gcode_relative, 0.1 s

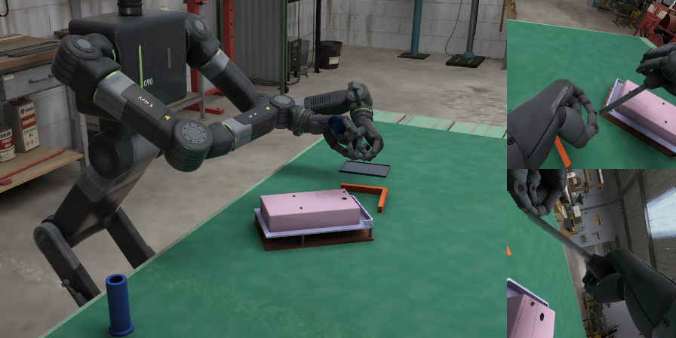R 587 115 188, 69 -36 -63, 70 54 46, 0, tips 16 44 123, 23 52 125, 6 50 124, -10 37 75, -23 36 73. L 547 250 123, -21 -76 -62, -98 16 13, 0, tips 18 -39 106, 19 -51 108, 6 -45 63, -10 -43 56, -22 -42 51. Base. Camera 1081 -1256 719, -46 81 -37, 87 49 -1

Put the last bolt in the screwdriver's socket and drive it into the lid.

T2 G91 G1 X0.2 Y1.3 Z-0.6
